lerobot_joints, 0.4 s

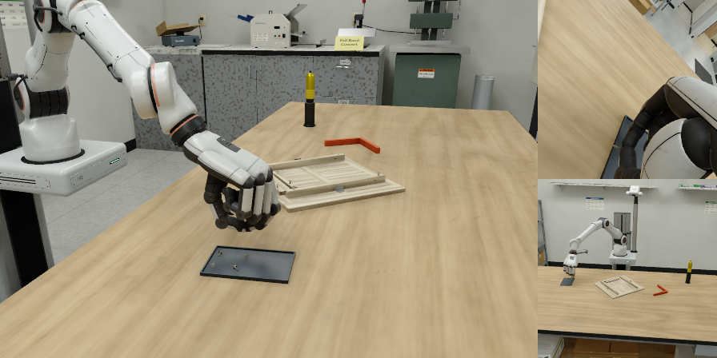R joints 32 46 69 25 41 -74, 774 -341 798, 5 -9 -99, 99 11 4, 0, tips 24 58 154, 27 75 156, 9 62 96, -14 59 85, -30 57 77. Torso joints 380. Base. Camera 1031 -1024 1167, -28 90 -34, 96 29 -1
{"j1.pos": 31.9, "j2.pos": 45.5, "j3.pos": 69.0, "j4.pos": 24.6, "j5.pos": 41.0, "j6.pos": -74.0, "grip.pos": 0, "thumb_x.pos": 24.4, "thumb_y.pos": 58.4, "thumb_z.pos": 154.0, "index_x.pos": 26.7, "index_y.pos": 75.1, "index_z.pos": 156.1, "middle_x.pos": 9.5, "middle_y.pos": 62.3, "middle_z.pos": 95.7, "ring_x.pos": -14.3, "ring_y.pos": 58.7, "ring_z.pos": 85.4, "little_x.pos": -30.4, "little_y.pos": 57.5, "little_z.pos": 77.4, "t1.pos": 380.0, "forward.pos": 0.0, "left.pos": 0.0, "turn_left.pos": 0.0}

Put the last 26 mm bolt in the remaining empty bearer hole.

{"j1.pos": 21.9, "j2.pos": 37.3, "j3.pos": 81.0, "j4.pos": 17.0, "j5.pos": 27.1, "j6.pos": -60.6, "grip.pos": 0, "thumb_x.pos": 24.5, "thumb_y.pos": 60.2, "thumb_z.pos": 152.8, "index_x.pos": 27.3, "index_y.pos": 73.4, "index_z.pos": 155.1, "middle_x.pos": 9.4, "middle_y.pos": 62.4, "middle_z.pos": 96.9, "ring_x.pos": -14.3, "ring_y.pos": 58.3, "ring_z.pos": 87.0, "little_x.pos": -29.7, "little_y.pos": 56.5, "little_z.pos": 78.1, "t1.pos": 380.0, "forward.pos": 0.0, "left.pos": -0.1, "turn_left.pos": 0.0}
